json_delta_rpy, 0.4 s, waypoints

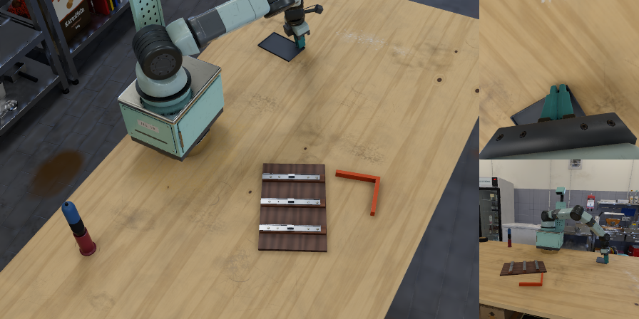R 142 572 19, 5 21 -98, 84 -53 -7, 5. Camera 917 -1001 1465, -37 53 -77, 86 51 -6

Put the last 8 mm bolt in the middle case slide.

{"arm": {"position": {"x": 0.1, "y": -0.1, "z": 9.5}, "grip": 0.03}}
